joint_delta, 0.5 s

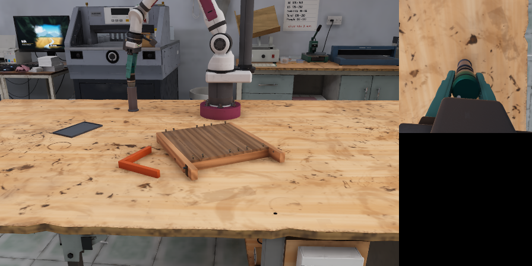R joints 99 17 116 -10 41 -9, -59 -385 160, -3 -20 -98, -99 17 0, 35. Camera 1349 -32 384, -94 -4 -33, -4 100 -1

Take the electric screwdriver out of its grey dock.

R500445452465622466490
